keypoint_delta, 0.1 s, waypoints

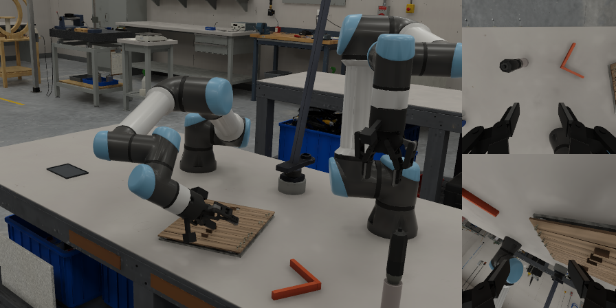R -4 608 1352, 72 56 40, -67 44 60, 85. L 342 377 1124, 0 100 -1, -75 1 66, 61. Camera 698, 1 29 96, 100 -3 0

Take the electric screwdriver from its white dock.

R491485523490513521471549441 L518505438498500498499500499
